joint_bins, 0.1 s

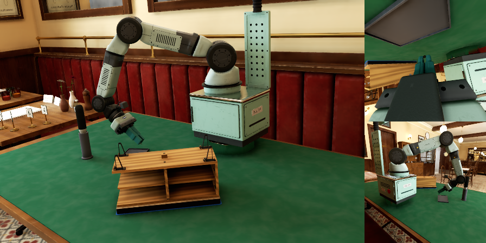R joints 48 64 -3 95 24 69 9, 281 -252 73, -17 73 -66, -98 -21 2, 6. Camera 1178 846 573, -69 -66 -30, -67 74 -8

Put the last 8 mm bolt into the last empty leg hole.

114 116 127 138 128 118 138 10
